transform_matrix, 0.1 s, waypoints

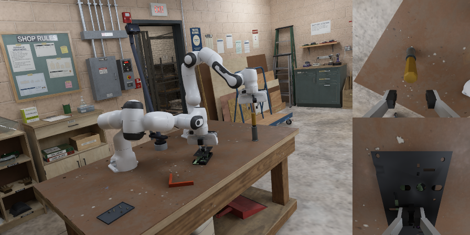R 426 16 62, -2 -1 -100, 91 41 -2, 7. L 547 461 252, -1 0 -100, -76 -65 1, 46. Camera 1510 -1163 643, -73 66 -21, 69 72 -13
right matrix: -0.406 0.914 -0.018 0.426 0.914 0.406 -0.007 0.016 0.001 -0.020 -1.000 0.062; gripper: 0.007
left matrix: 0.645 -0.764 -0.006 0.547 -0.764 -0.645 -0.002 0.461 -0.002 0.005 -1.000 0.252; gripper: 0.046

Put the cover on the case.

right matrix: -0.406 0.914 -0.012 0.428 0.914 0.406 -0.005 0.017 0.000 -0.013 -1.000 0.055; gripper: 0.005
left matrix: 0.639 -0.769 -0.005 0.547 -0.769 -0.639 -0.001 0.461 -0.002 0.004 -1.000 0.252
